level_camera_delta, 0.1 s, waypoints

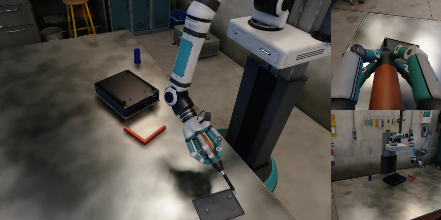R 176 654 522, 50 48 -72, -71 70 -3, 30, tips 0 -22 146, 22 -7 146, 13 19 146, -14 19 147, -22 -7 146. Base. Camera 773, 2 65 76, 100 -2 0

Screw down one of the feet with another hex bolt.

R470450550503499503486t497521489i477507487m481478482r520468473l531512478 B500500500
